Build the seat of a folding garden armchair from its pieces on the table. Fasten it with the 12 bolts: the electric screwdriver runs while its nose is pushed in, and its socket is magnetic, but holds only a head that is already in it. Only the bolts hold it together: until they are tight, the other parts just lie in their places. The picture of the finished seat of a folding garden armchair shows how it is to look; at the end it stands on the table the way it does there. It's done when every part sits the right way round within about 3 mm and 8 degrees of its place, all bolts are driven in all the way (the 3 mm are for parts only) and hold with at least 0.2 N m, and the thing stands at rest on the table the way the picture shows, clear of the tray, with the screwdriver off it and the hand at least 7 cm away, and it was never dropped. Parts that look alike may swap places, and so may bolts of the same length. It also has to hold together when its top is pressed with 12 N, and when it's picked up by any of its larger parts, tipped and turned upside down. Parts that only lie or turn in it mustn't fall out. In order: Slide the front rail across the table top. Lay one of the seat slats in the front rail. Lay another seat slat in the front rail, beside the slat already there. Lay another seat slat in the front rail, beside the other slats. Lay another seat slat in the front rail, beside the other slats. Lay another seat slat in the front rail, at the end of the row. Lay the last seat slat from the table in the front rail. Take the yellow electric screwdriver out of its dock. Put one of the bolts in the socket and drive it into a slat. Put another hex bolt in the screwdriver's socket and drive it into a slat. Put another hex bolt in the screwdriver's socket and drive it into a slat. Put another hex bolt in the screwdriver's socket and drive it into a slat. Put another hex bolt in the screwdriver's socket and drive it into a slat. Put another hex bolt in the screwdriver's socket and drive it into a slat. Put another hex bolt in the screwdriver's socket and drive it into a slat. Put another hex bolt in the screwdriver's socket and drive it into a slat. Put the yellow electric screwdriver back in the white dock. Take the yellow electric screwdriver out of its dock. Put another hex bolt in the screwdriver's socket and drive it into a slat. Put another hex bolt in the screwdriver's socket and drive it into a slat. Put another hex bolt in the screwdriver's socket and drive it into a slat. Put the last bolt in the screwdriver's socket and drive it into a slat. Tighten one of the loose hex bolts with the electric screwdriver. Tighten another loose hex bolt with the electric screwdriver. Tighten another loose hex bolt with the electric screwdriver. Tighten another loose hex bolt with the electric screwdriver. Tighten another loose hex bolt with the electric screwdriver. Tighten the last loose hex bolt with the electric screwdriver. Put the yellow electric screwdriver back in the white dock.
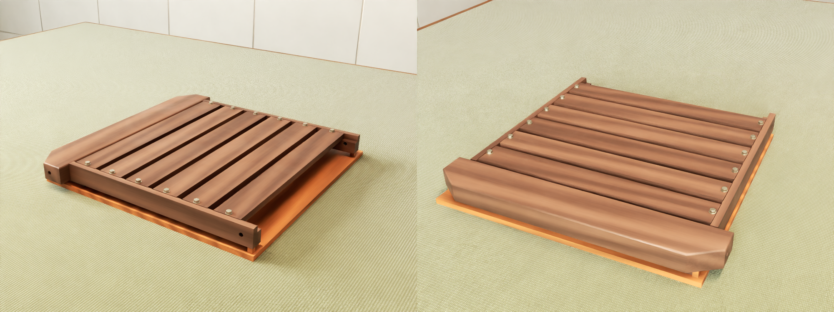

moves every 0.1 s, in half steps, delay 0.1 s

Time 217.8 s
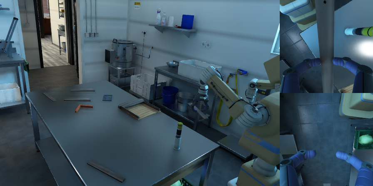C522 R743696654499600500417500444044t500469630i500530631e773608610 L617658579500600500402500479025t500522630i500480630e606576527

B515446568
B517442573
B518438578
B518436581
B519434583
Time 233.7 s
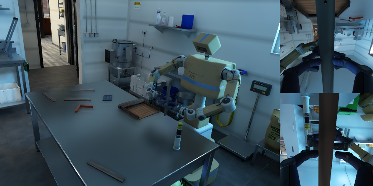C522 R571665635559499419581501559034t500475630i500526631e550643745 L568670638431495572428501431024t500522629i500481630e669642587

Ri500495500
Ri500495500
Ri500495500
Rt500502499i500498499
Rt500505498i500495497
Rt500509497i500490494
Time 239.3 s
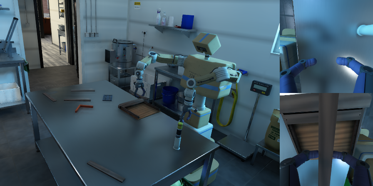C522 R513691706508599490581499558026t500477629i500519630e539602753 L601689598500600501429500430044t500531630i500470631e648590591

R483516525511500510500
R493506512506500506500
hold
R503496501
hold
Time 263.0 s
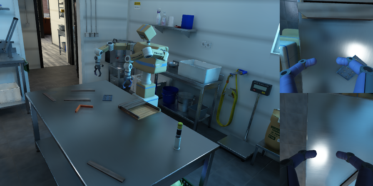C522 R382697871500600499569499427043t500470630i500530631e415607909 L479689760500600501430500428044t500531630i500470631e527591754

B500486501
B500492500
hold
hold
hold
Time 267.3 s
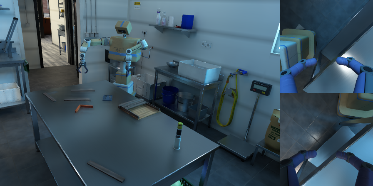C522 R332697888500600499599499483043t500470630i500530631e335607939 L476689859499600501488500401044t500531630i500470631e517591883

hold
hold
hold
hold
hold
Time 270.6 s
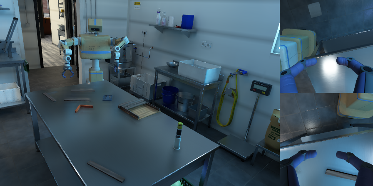C522 R302697834501600500591499542043t500470630i500530631e276607878 L438689891499600500546500411044t500531630i500470631e458591934

B503422564
B502424563
B502426562
B502428560
B502429558
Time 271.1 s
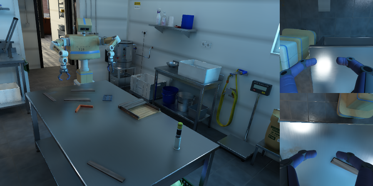C522 R300697810501600500579499561043t500470630i500530631e265607846 L419689896499600500565500424044t500531630i500470631e430591943

B501432556
B501435554
B501437552
B501441549
B501446545
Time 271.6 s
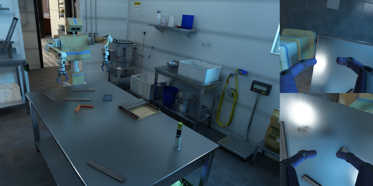C522 R303697788501600500565499576043t500470630i500530631e261607817 L402689897499600500579500438044t500531630i500470631e403591945

B501450541
B500454538
B500460533
B500465529
B500470525
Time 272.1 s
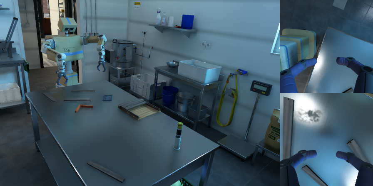C522 R308697772501600500553499585043t500470630i500530631e262607796 L389689895499600500587500451044t500531630i500470631e384591943

B500475521
B500480516
B500487511
B500493506
hold
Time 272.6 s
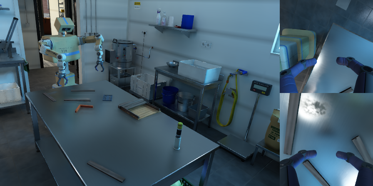C522 R311697766501600500547499588043t500470630i500530631e264607786 L384689893499600500590500457044t500531630i500470631e375591941

hold
hold
hold
hold
hold
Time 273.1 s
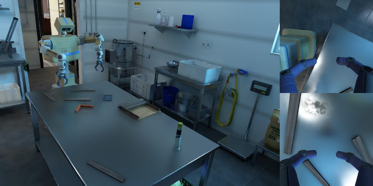C522 R311697766501600500547499588043t500470630i500530631e264607785 L384689893499600500590500457044t500531630i500470631e375591941

hold
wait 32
R489498498500502500500
R473502487500506500500
R452508473500512500500
R432514460500516500500
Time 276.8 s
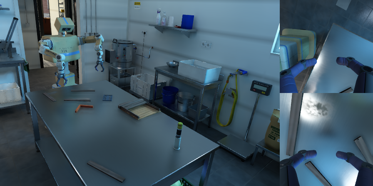C522 R309697765501600500549499587043t500470630i500530631e262607784 L384689894499600500590501457044t500531630i500470631e375591941

R419516452500520500500
R413520449500522500500
R414524450498522501500
R422528455498518501500
R438536461500516500500
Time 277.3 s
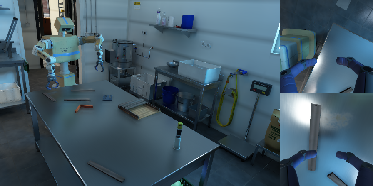C522 R287704751501600500565500576043t500470630i500530631e247610779 L384689893499600500590500457044t500531630i500470631e375591941

R458548475500510500500
R474552486498506501500
R491546496
R499530503
R500512504
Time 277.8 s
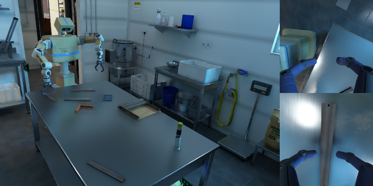C522 R279715745500600500570500572043t500470630i500530631e246618780 L384689893499600500590500457044t500531630i500470631e375591941

R499500503499500498500
R499496503
hold
hold
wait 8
R499502503
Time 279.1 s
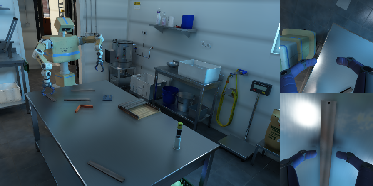C522 R279718745501600500570499572043t500470630i500530631e246619780 L384689893499600500590500457044t500531630i500470631e375591941

R501508502t500502500i500499500
R501516502i500498500
R499518503t500504500i500496500
R499514503i500496499
R499512503t500507498i500490496
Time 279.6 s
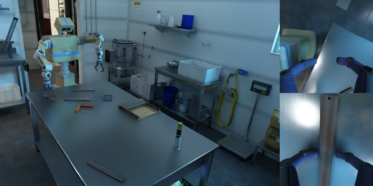C522 R280722745501600500570499572038t500473630i500528631e249622781 L384689893499600500590500457044t500531630i500470631e375591941

R499508503t500510496i500485493
R499506506t500508498i500489496
Rt500505500i500495499
Rt500503501i500498501
Rt500506499i500493498
Rt500508498i500489496
hold
Rt500510498i500487495
hold
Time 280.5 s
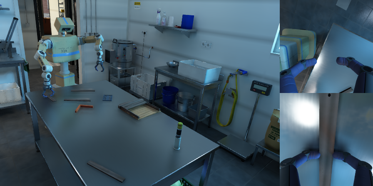C522 R279723744500600499570500572027t500478628i500521628e251624782 L384689894499600500590500457044t500531630i500470631e375591940

hold
Ri500486495
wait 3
R500500507
R502494506
R502490506
R502484506
R500474507t500509496
R497464507t500509495
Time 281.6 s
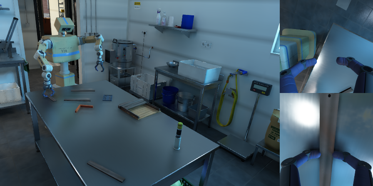C522 R280722744501600500569500572026t500479630i500521629e250623782 L384689893499600500590501457044t500531630i500470631e375591941

R496452505i500486493
R498442504
R498440504
R497438502
R499442503
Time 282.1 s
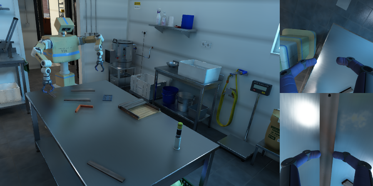C522 R280709744501600500570500572026t500479629i500521629e244615779 L384689893499600500590501457044t500531630i500470631e375591941

R500448504e502468499
R499460506
R496470505
R498482504
hold
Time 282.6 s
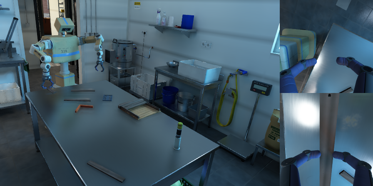C522 R280699744501600500570500572026t500479629i500521629e242608778 L384689893499600500590500457044t500531630i500470631e375591941

R499496506
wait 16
Ri500486494
hold
hold
R503494508500496500500
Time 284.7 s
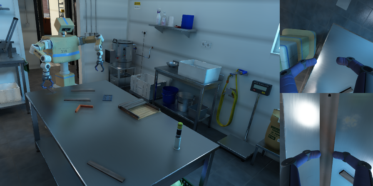C522 R280698745501600500570499572026t500479629i500521629e242608778 L384689893499600500590500457044t500531630i500470631e375591941

R511488521504488495500
R523480535509478492500
R529476546512470490500
R534476550513466487500
R535476551513466487500
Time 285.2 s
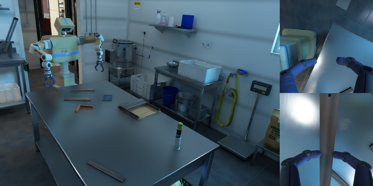C522 R285695752506600507556491582026t500479629i500521629e241606778 L384689893499600500590500457044t500531630i500470631e375591941

R535474551514466484500
R534474554513466483500
R533476552511466484500
R534476554510466482500
R536474553512468481500
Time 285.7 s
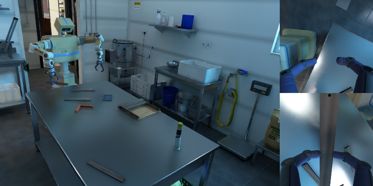C522 R295690765515597520526476594026t500479629i500521629e240605778 L384689893499600500590500457044t500531630i500470631e375591941

R533474552510468479500
R533474552510468479500
R536476553509468477500
R540476555509470477500
R539478558510472475500
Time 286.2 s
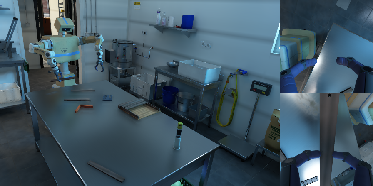C522 R305684778525590534493466594026t500479629i500521629e239605778 L384689893499600500590500457044t500531630i500470631e375591941

R540478560511472472500
R540480560511474472500e507506500
R542480563512476471500
R544480565514478470500
R546484565514482470500
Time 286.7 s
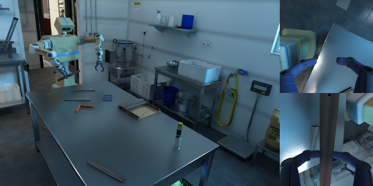C522 R316679793536579550462464585026t500479629i500521629e240606778 L384689893499600500590501457044t500531630i500470631e375590941

R548486564516484469500
R547490567517486468500 L498494501495500503500
R545492566517488468500 L494482494481502512500
R543492567516488469500 L489470486466504521500
R546490568516490469500 L489464479454504529500
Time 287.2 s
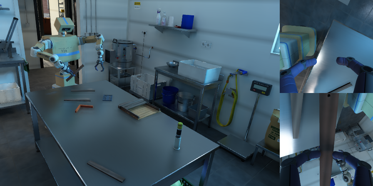C522 R329676810547559565441466573026t500479630i500521629e242614779 L383687892494599491590502456044t500531630i500470631e376590944

R548490569516492469500 L488462474448504533500
R548490569516492466500 L487462473443504534500
R547488567516492466500 L486462471443506534500
R546490565515494467500 L484464467443506534500
R546492565514496465500 L481464462440504533500
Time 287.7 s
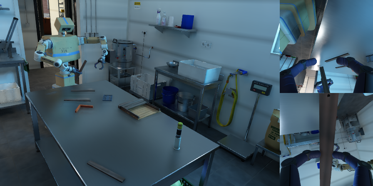C522 R341674826554538575427475564026t500479630i500521629e248625782 L380678884469583454587506451044t500531630i500470631e381598966

R547494563514498465500 L477466460442502532500
R548492564515498464500 L471470454442502532500
R548490569515498464500 L465474444440502533500
R545492564513500468500 L459480436444500531500
R536494553512500474500 L452484429447500529500
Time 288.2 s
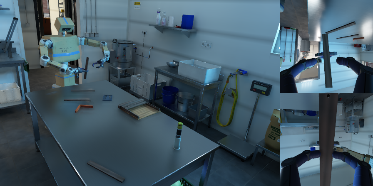C522 R356671845558508581419494558025t500479630i500521629e258639790 L372668869447534422584504445044t500531630i500470631e381617974

R525496536507502481500 L450488430454500525500
R512496519504502491500 L457492440466500517500
L471494462479498511500
L484496482
R497498502 L494498494
